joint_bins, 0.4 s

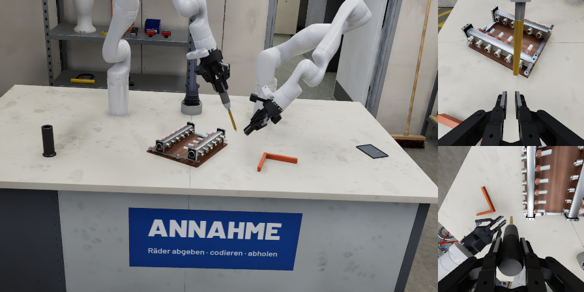R joints 44 23 3 90 -23 53 -65, 397 98 1025, 0 39 -92, -58 -75 -32, 31. L joints -54 54 -59 122 8 29 90, 404 226 857, 0 -65 -76, -100 0 0, 14. Camera 2093 -18 1566, -90 7 -42, 4 100 7

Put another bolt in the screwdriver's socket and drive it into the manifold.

175 131 154 102 165 172 60 2 116 115 133 128 120 117 115 33
